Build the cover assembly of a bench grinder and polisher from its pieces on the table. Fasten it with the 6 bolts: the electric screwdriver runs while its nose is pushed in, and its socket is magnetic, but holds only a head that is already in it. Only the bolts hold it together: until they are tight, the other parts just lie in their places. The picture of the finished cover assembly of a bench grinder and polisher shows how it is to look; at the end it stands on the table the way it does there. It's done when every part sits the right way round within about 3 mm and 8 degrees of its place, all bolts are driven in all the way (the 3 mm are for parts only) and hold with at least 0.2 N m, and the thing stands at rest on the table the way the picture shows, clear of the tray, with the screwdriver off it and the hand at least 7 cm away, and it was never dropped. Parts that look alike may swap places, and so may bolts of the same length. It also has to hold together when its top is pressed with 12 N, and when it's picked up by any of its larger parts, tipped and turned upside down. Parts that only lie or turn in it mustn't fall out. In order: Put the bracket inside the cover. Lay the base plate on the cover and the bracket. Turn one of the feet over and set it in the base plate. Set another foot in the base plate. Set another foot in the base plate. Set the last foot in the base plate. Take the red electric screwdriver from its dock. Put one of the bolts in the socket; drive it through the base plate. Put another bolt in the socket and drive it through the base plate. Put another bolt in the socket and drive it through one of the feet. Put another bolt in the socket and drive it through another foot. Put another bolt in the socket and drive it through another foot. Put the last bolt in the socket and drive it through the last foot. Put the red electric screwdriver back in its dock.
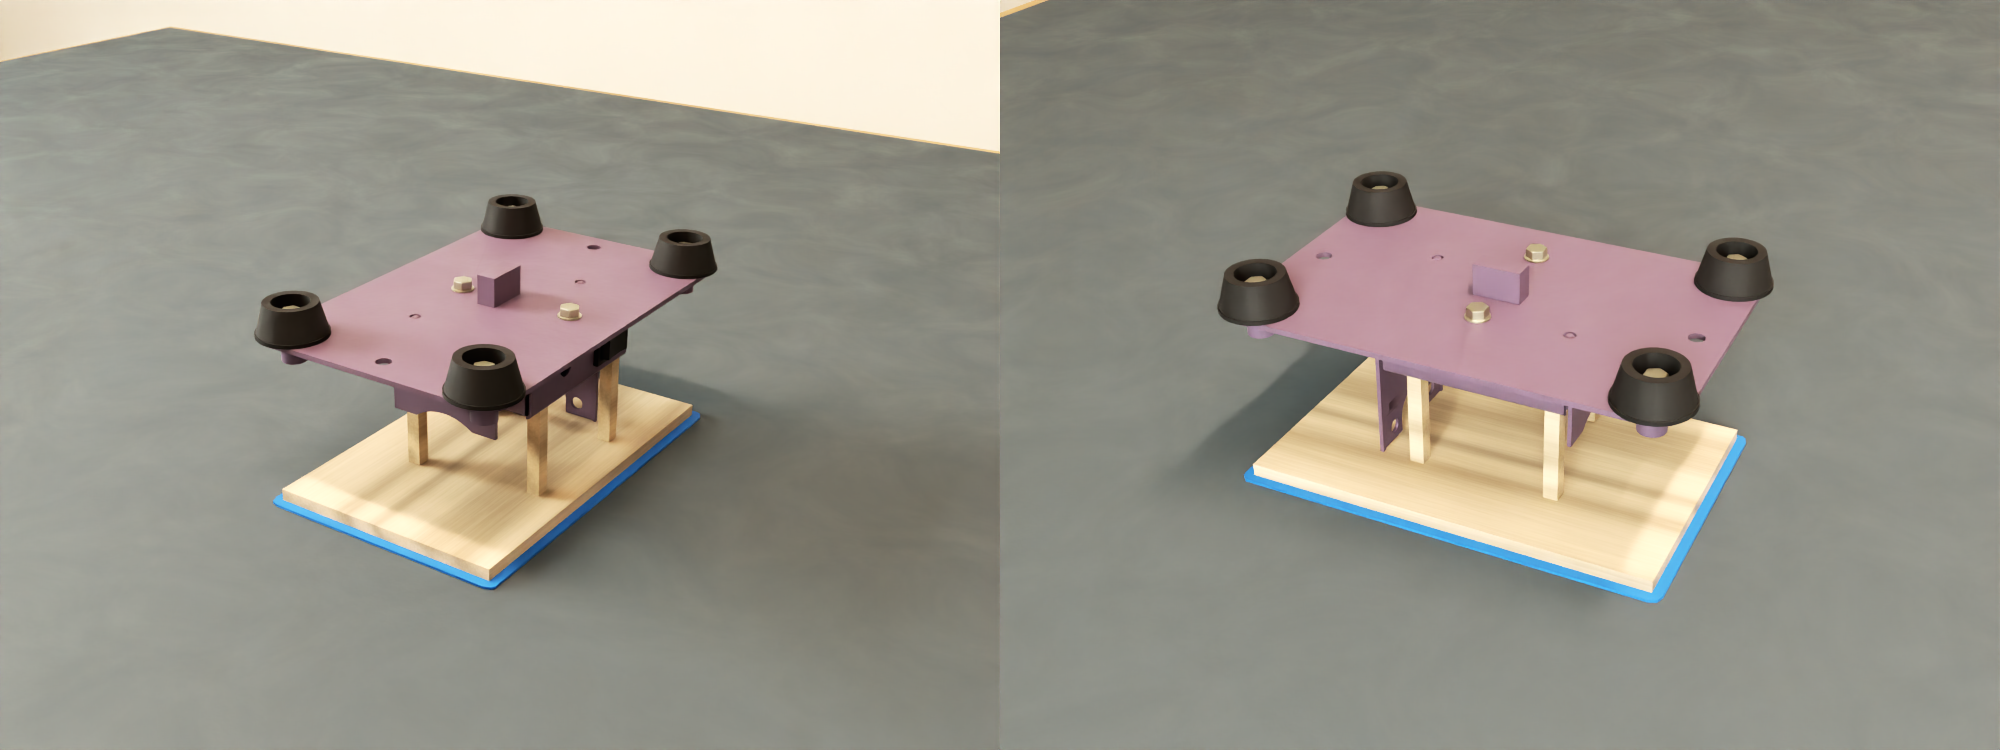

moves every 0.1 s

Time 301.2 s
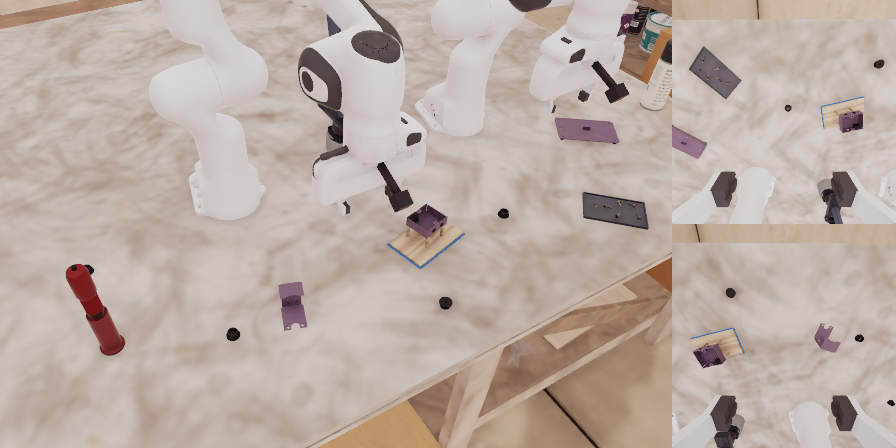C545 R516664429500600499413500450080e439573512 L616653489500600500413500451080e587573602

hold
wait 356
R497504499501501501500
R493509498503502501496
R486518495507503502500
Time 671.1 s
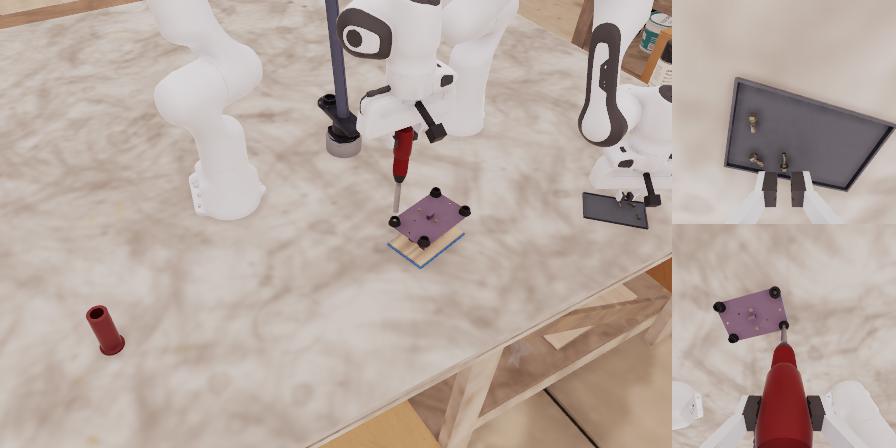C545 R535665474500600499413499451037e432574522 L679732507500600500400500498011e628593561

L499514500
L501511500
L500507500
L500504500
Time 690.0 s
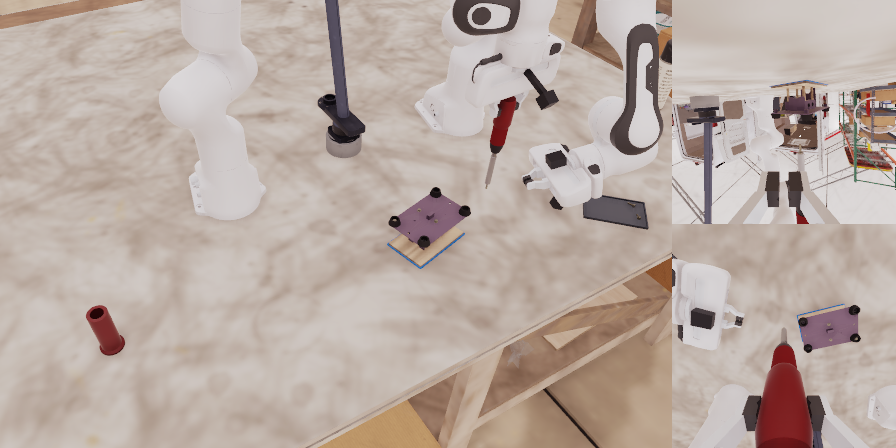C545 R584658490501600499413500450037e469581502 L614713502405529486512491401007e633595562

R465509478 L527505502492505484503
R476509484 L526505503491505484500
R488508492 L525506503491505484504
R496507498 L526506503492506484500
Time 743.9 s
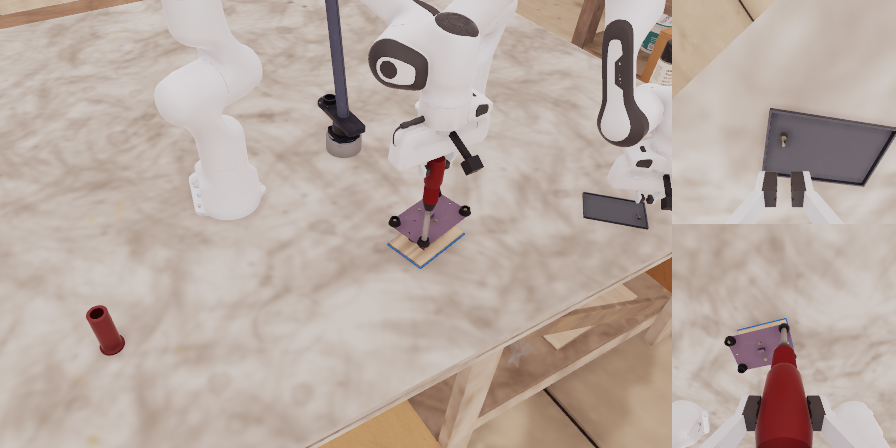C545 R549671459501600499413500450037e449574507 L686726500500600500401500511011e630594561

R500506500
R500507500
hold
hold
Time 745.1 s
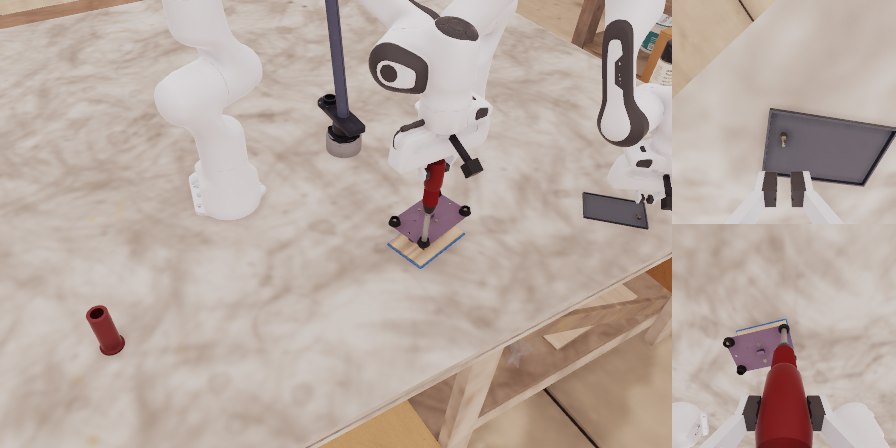C545 R549672459501600499413500450037e450574506 L686726500500600500401500511011e631594561

R499505501
hold
hold
hold
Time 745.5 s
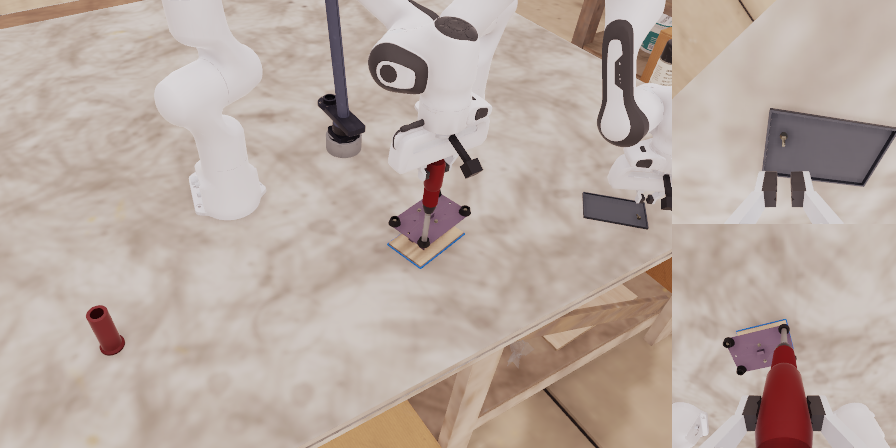C545 R549672459501600499413500450037e450574506 L686726500500600500401500511011e630594561

hold
R500505500
hold
hold
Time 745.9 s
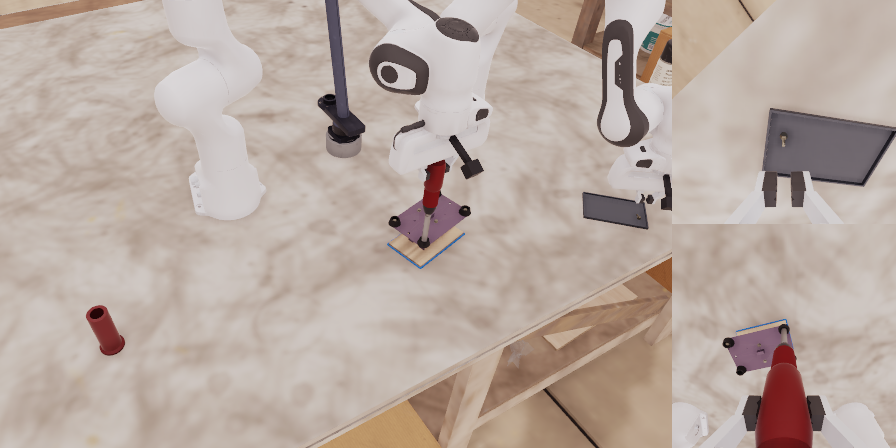C545 R549672459500600499413500450037e450574506 L686726500500600500401500511011e630594561

hold
R499505500
hold
hold
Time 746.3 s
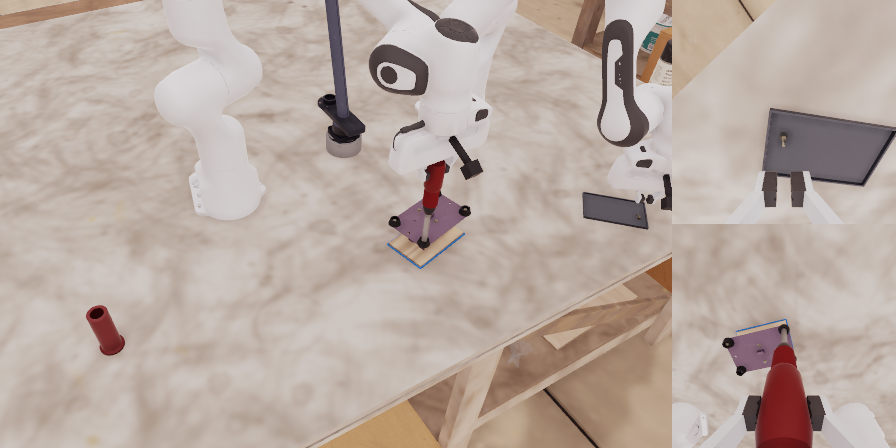C545 R549673459500600499413500450037e450574506 L686726500500600500401500511011e631594561

hold
hold
R499505501
hold
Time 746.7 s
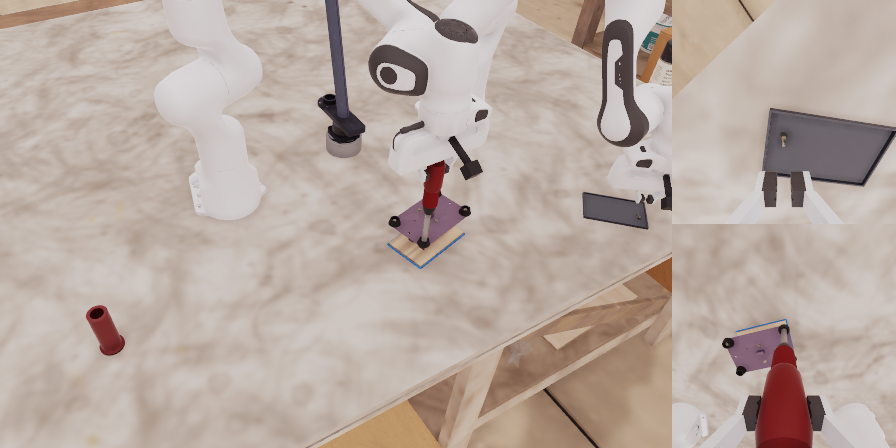C545 R549673459501600499413500450037e450574506 L686726500500600500401500511011e631594561

hold
hold
hold
R499505500
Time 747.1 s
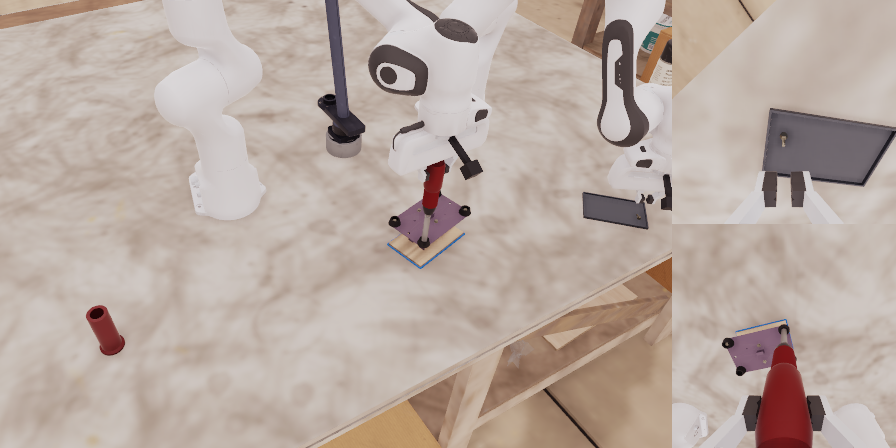C545 R549673459501600499413500450037e450574506 L686726500500600500401500511011e631594561

hold
hold
hold
hold
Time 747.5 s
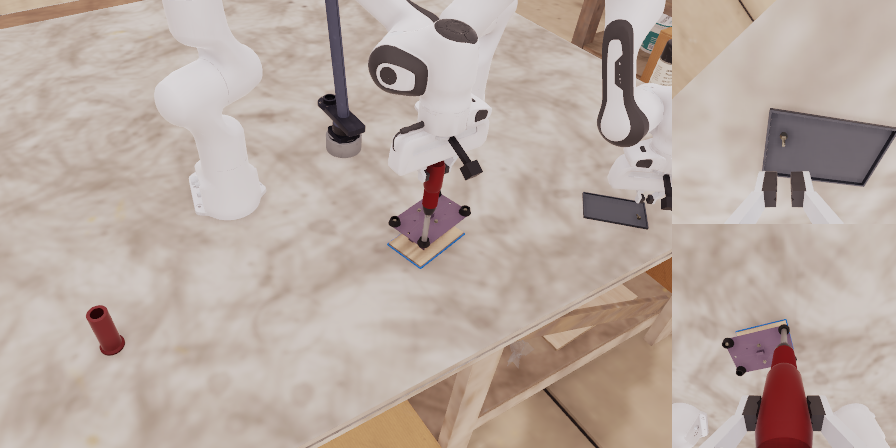C545 R549673459501600499413500450037e450574506 L686726500500600500401500511011e630594561

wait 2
R500503500
R500501500
R499499501
R499497501
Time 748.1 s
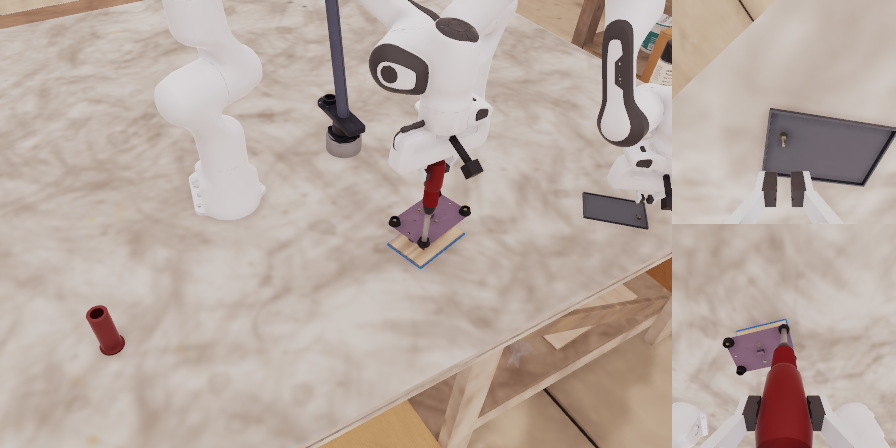C545 R549672459501600499413500450037e450574506 L686726500500600500401500511011e630594561

R499494500
R500489500
R500482500
R500483500
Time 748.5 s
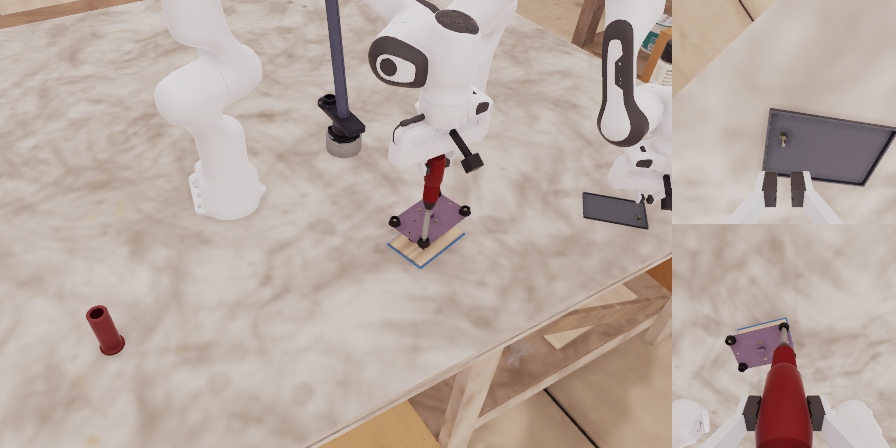C545 R549668459501600499413500450037e448574507 L686726500500600500401500511011e631594561

R500487500
R500493500
R500497500
hold
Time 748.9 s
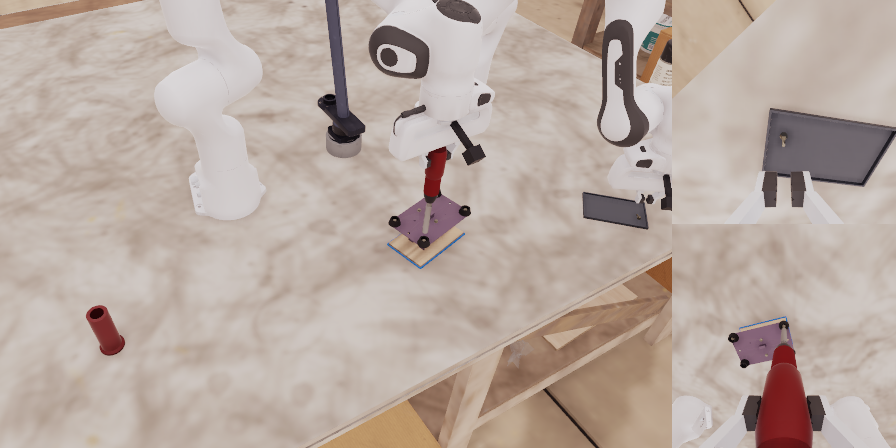C545 R549665459501600499413500450037e447574508 L686726500500600500401500511011e631594561

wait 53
L500501500
L500503500
L500507501500500500503
L500512501
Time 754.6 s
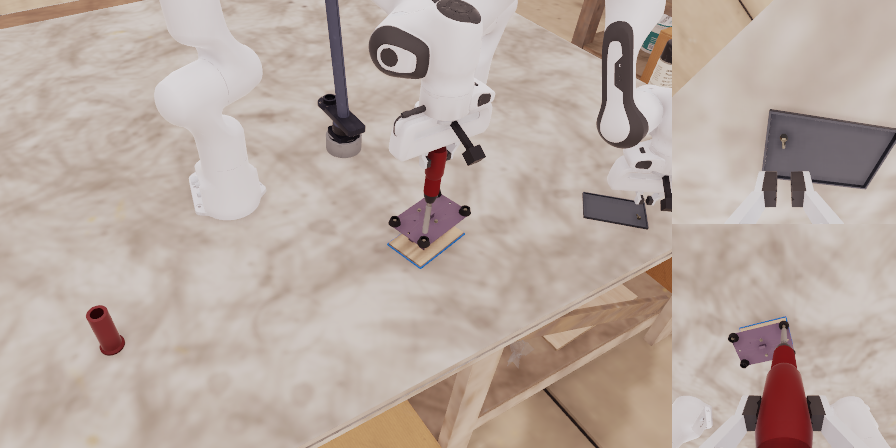C545 R549665459501600499413500450037e447574508 L686727500500600500401500511011e631595561

L500516501500501500500
L500517500500501500495
L500515500
L500512500
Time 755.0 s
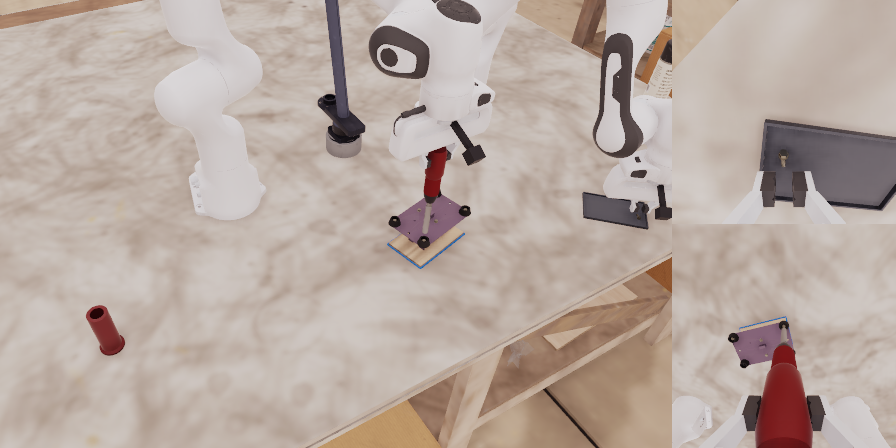C545 R549665459501600499413500450037e447574508 L686734500500600500401500512008e634599558

L500509500
L500506500
hold
L500502501
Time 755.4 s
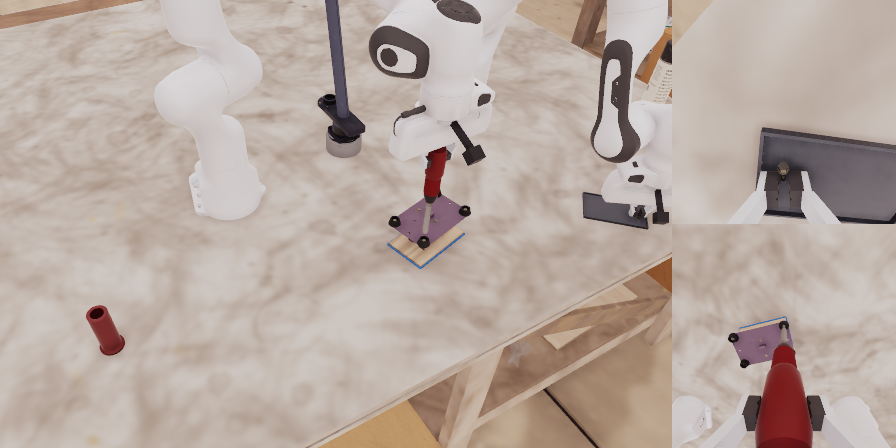C545 R549665459501600499413500450037e447574508 L686737500500600500401500512008e635600557

L500501500
hold
L500500500500500500492
hold
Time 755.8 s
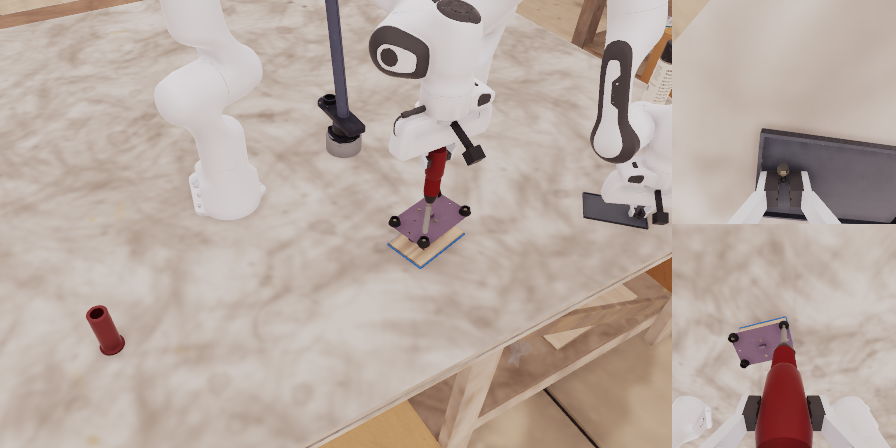C545 R549665459501600499413500450037e447574508 L686737500500600500401500512007e635601557

hold
hold
hold
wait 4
Le503500503
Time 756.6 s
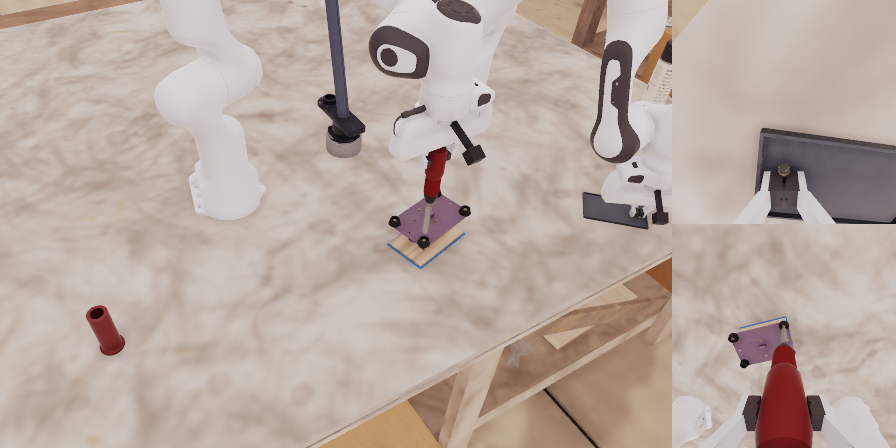C545 R549665459501600499413500450037e447574508 L686737500500600500401500512003e635601557

hold
hold
hold
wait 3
L500499500
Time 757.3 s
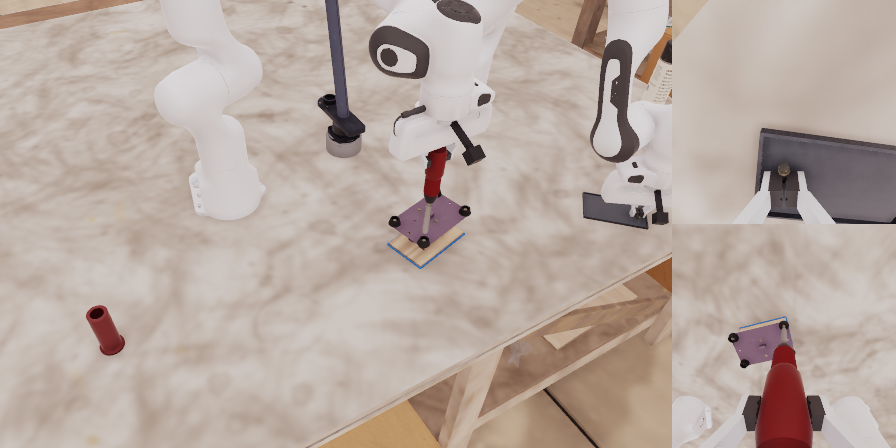C545 R549665459501600499413500450037e447574508 L686737500500600500401500512003e636601557

L500497500
L500494499
L500489500
L499485501500501500500
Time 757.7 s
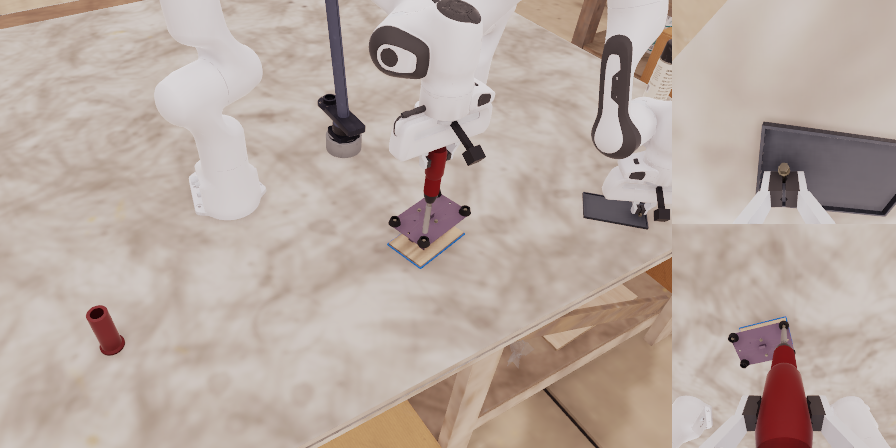C545 R549665459501600499413500450037e447574508 L686734500500600500401500512003e635599559

L495482500500504501500
L489483500499507501500
L481486500498511502500
L475490500498515503500
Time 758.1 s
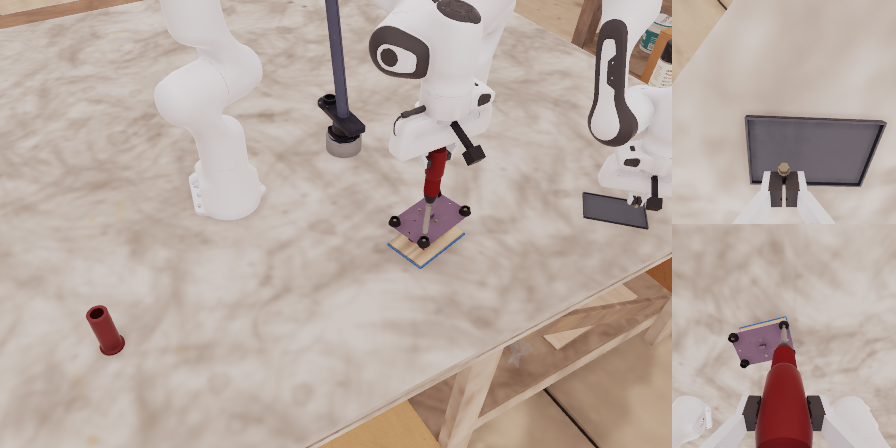C545 R549665459501600499413500450037e447574508 L680727500498600498403499525003e631594563

L472492500498517503500
L470492500498517503500
L469492501497517504500
L468492501496516506500
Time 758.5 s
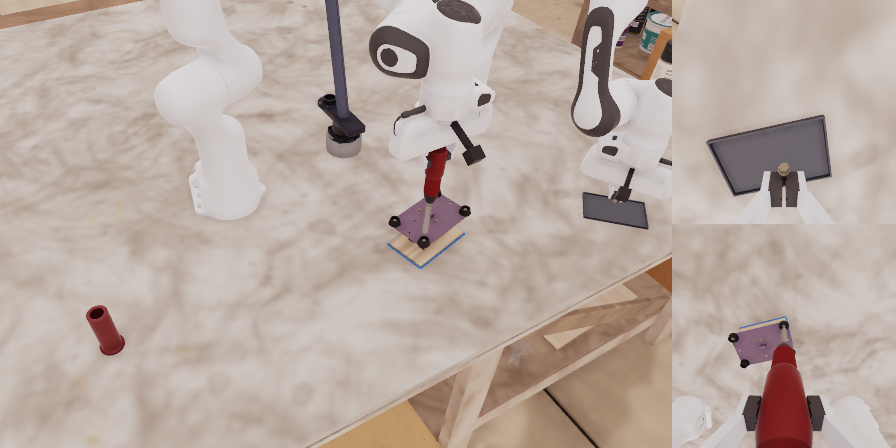C545 R549665459501600499413500450037e447574508 L666724500492600495413496550003e628589567

L469492501495515507500
L469492500495514507500
L469492500494513508500
L469491499493512509500
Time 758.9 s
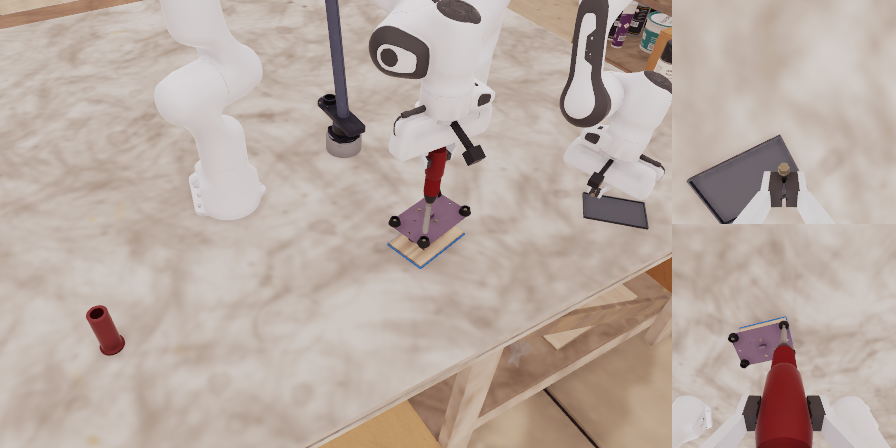C545 R549665459501600499413500450037e447574508 L653720500481597489427493568003e625585573

L470492500492511510500
L470493500492511511500
L470493500491510512500
R501498500 L470491500491508513500
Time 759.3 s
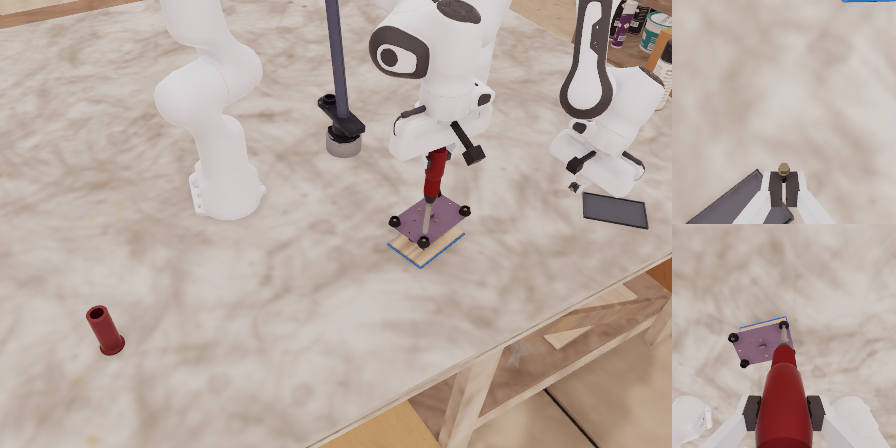C545 R549665459501600499413500450037e447574508 L639717500464591481440492580003e624583577

R504497503 L471491501491507514500
R508495507 L472491500490507514500
R516492513 L474492500490506514500
R524489519 L476492499491504514500
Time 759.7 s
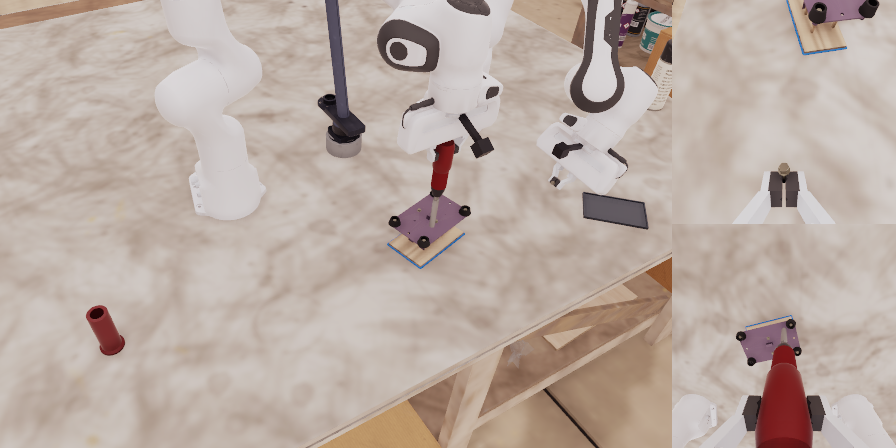C545 R554663463501600499413500451037e449574508 L628713500445579473450494586003e625582581

R531487525 L476492499491503515500
R536485528 L475492499490503516500
R537484528 L475491499490503516500
R537484529 L475491500490502517500
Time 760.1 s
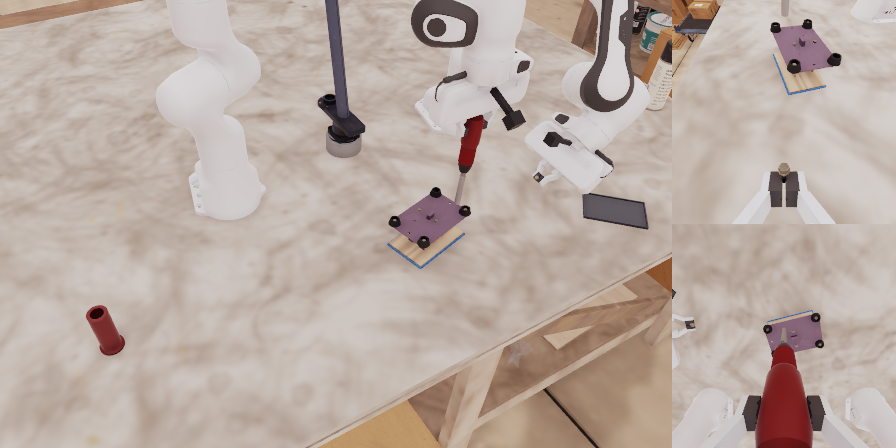C545 R569656475500600499413500451037e455576505 L617709500428561466455497589003e630584585

R537484529 L476491500490501517500
R538484529 L478492500490501518500
R538484528 L478493500491501517500
R537485529500500500500 L479493500491501517500
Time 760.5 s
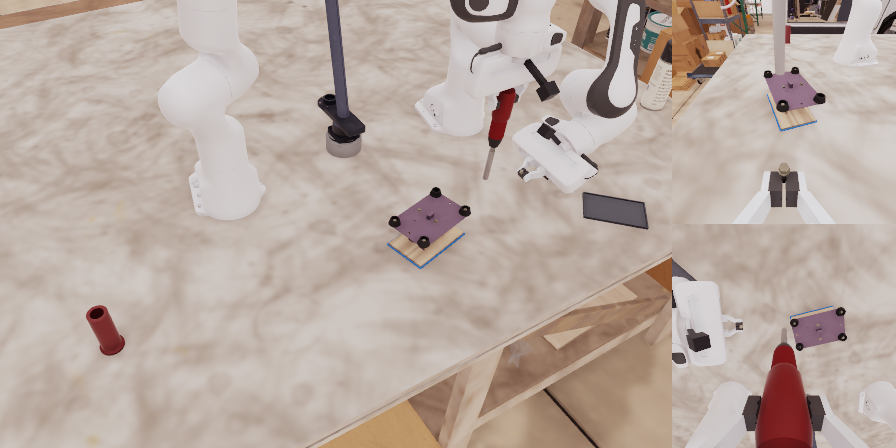C545 R585650488500600499413500451037e466579502 L607706500416536460457499590003e641590589

R537485530 L481493500492501515500
R536486529 L485494501494500512500
R528492522 L489496501496500508500
R519499514 L493498500497500505500
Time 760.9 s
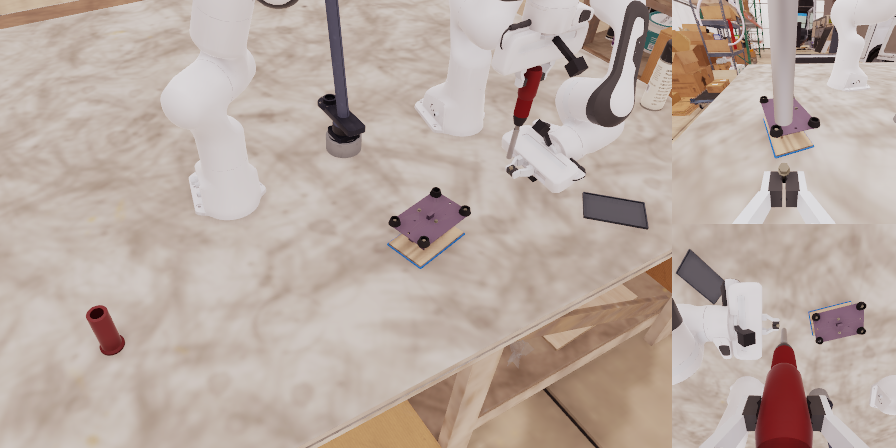C545 R599645499500600499413499451037e478586501 L600704500411519458458500591003e649597591

R509503506
R503504502 L499500500500500501500
R500503500 L500500500
R500501500
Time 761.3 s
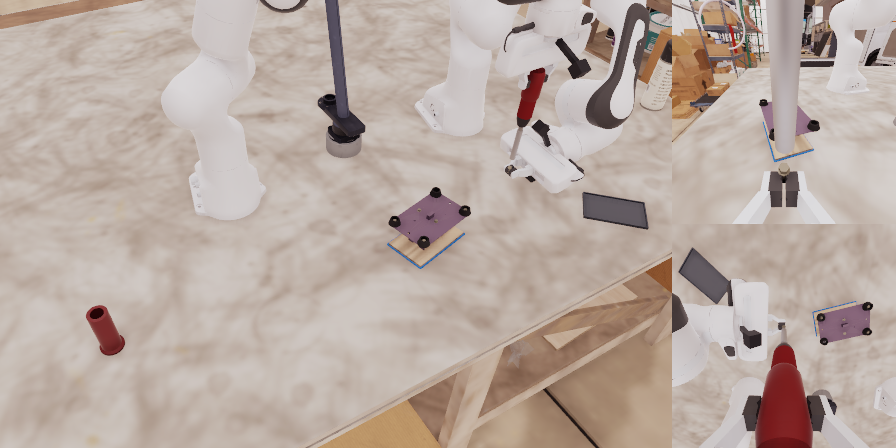C545 R600647500500600499413500451037e481587501 L600704500411517458458500591003e651599591

hold
hold
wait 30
R500500500
R500502500
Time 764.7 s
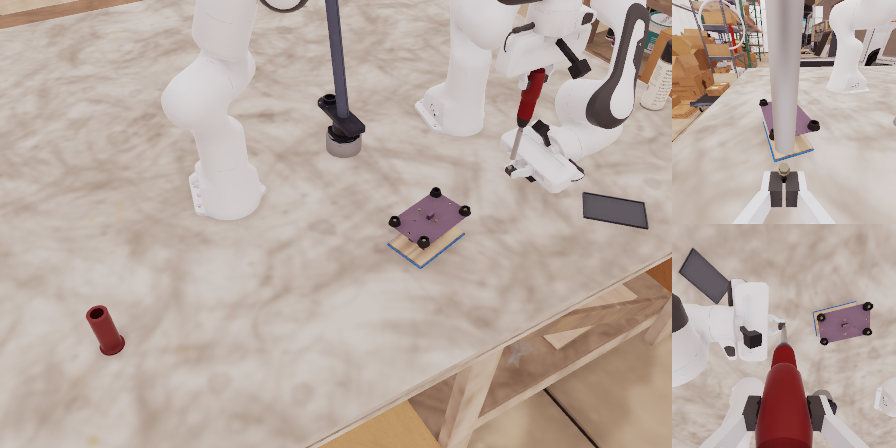C545 R600647500500600499413500451037e481587501 L600704500411518458458500591003e651599591

R500505500
R500507499
R499509499
R499510500
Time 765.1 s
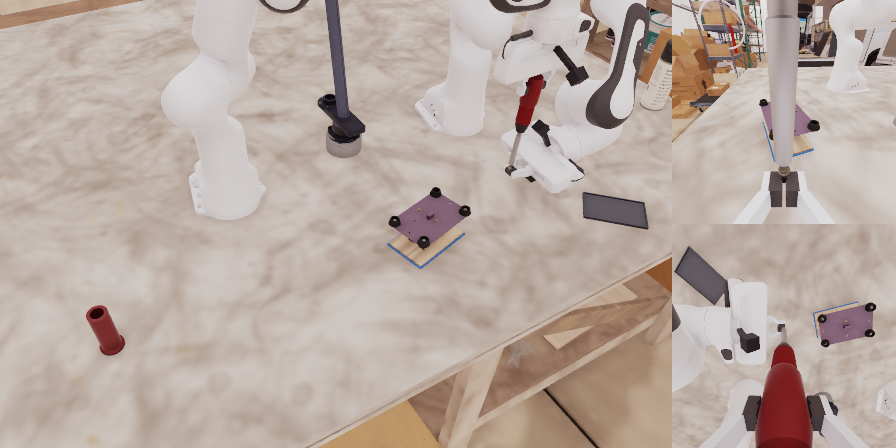C545 R600651500500600499413500451037e481588500 L600704500411518458458500591003e651599591

R500508500
R500506500
R500505500
R500505500 L500499500
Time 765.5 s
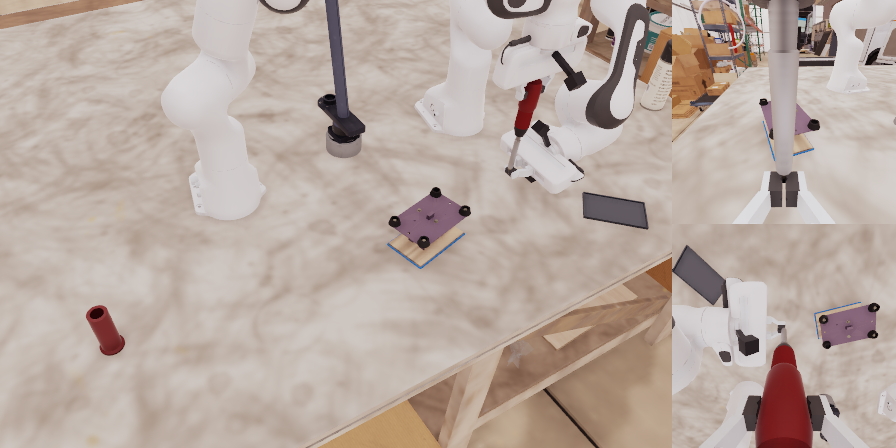C545 R600654500501600499413500451037e481588500 L600704500411518458458500591003e651599591

R500505500 L500498500
R499504500
R500504500
hold
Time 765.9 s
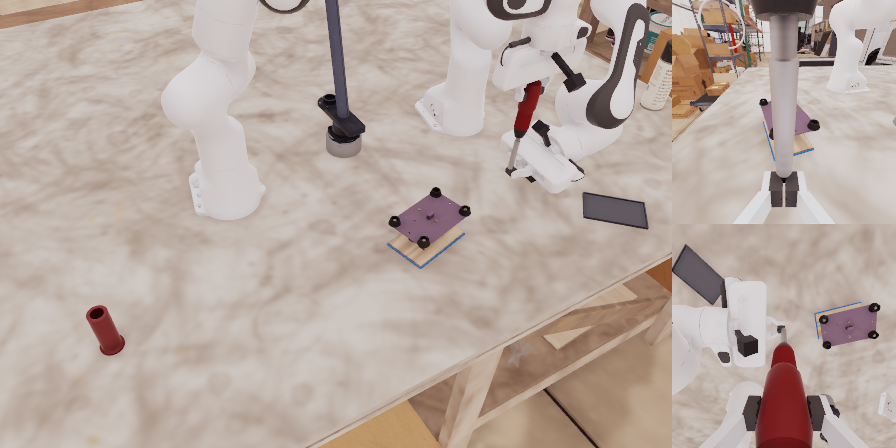C545 R600654500500600499413500451037e481588500 L600704500411518458458500591002e651599591

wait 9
R500502500
R500501500
R500499500
R500499500
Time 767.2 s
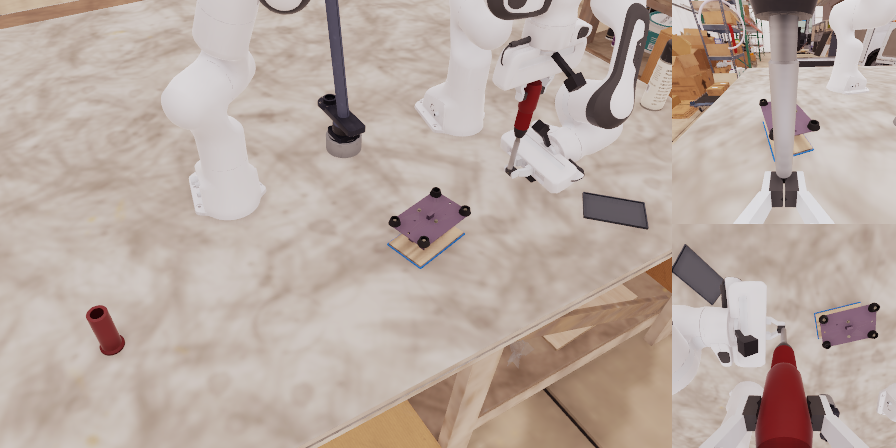C545 R600654500500600499413500451037e481588500 L600704500411517458458500591002e651599591

R500499500 L500500500500500500514
L500500500500500500507
hold
R500498500
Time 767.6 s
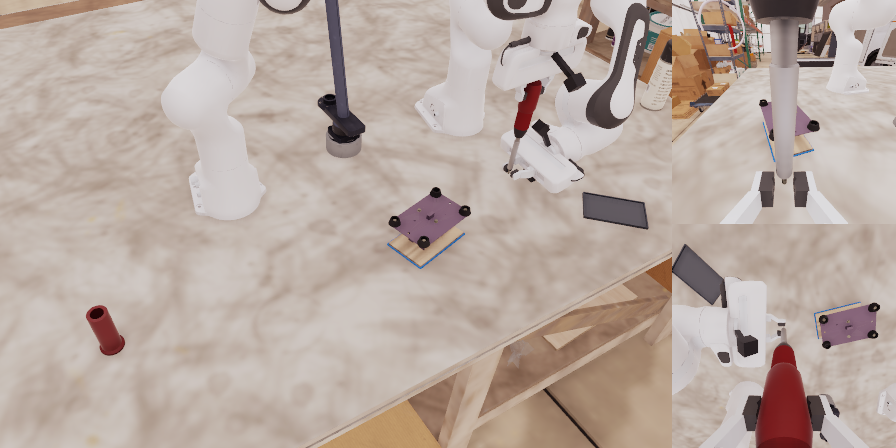C545 R600654500500600499413500451037e481588500 L600704500411517458458500591016e651599591

hold
hold
hold
hold
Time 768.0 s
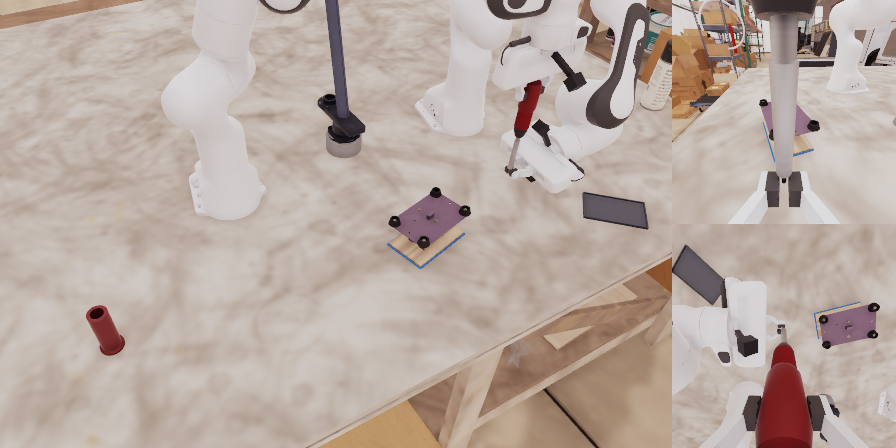C545 R600654500500600499413500451037e481588500 L600704500411518458458500591007e651599591

R500498500
R500496500
R500493500
R500490500
R500488500
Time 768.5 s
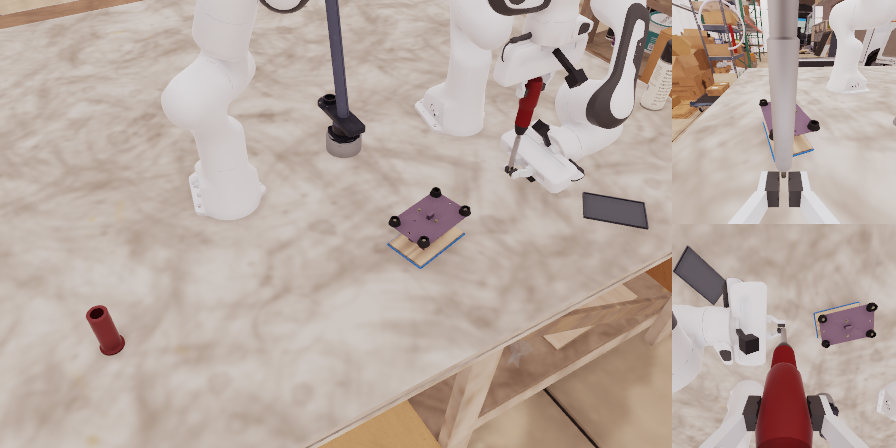C545 R600651500500600499413500451037e481588500 L600704500411518458458500591007e651599591

R500487500
R500488500
R500492500
R500496500
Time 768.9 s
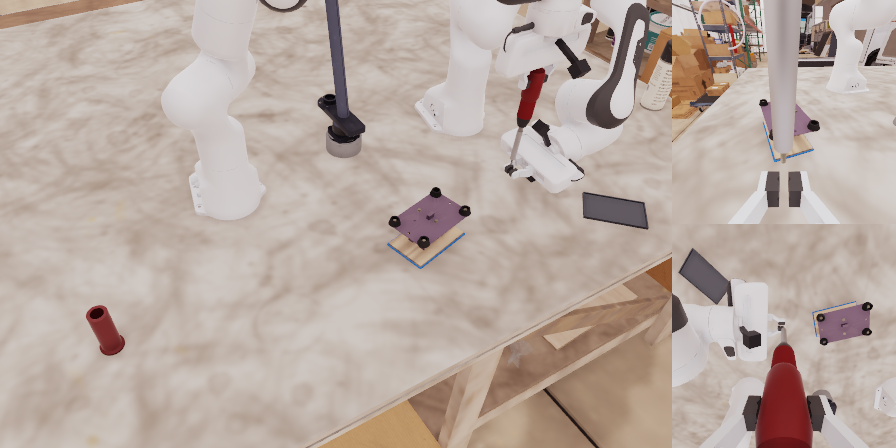C545 R600647500500600499413500451037e480587501 L600704500411518458458500591007e651599591

hold
hold
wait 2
Le504503503
hold
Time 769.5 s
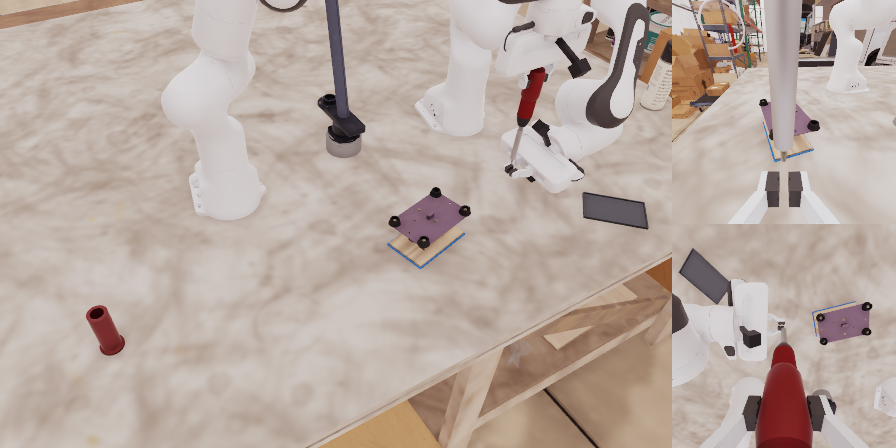C545 R600647500500600499413500451037e480587501 L600704500411518458458500591007e651599592

hold
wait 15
R499499500 L501500501
R496500501 L504501502
R489502501 L508501503
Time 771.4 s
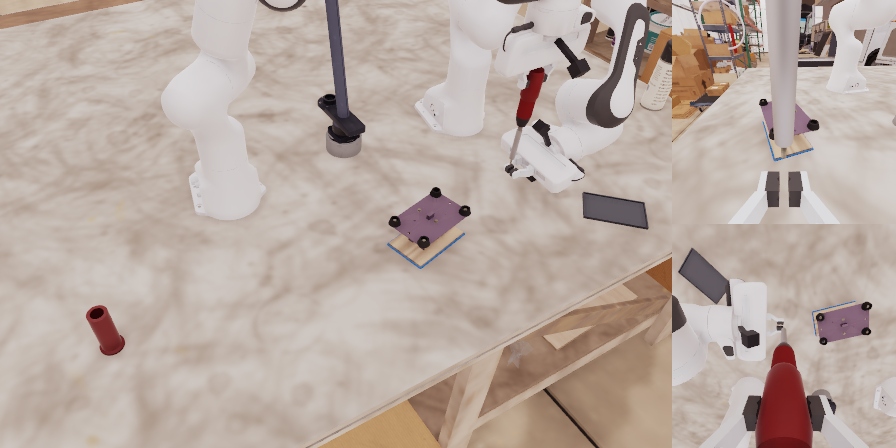C545 R600647500500600499413500451037e480587501 L601704500411518458458500591007e651599592

R479505500 L514501505
R471508499 L520500508500500500520
R464510499 L526495511
R459512500 L530490513500500500540
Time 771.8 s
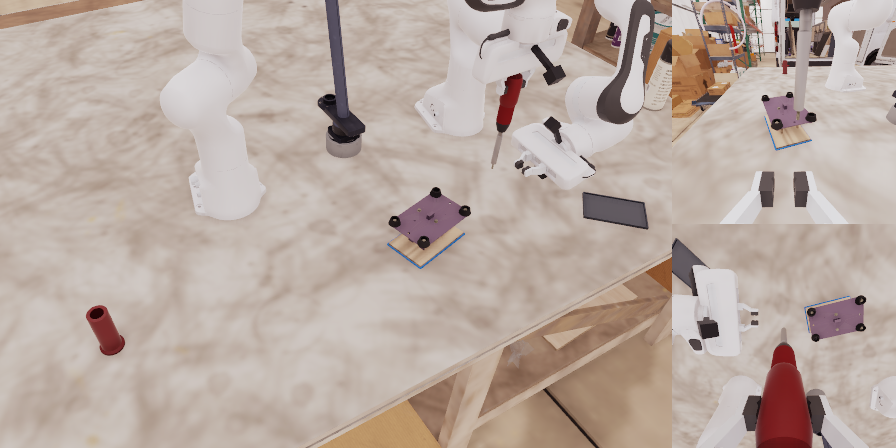C545 R588651500501600499413500451037e469580504 L609703504411517458458500591023e650598596

R456512500 L532488515500500500530
R454514500 L532487515500500500523
R455514499 L528488513
R460514500 L523490511
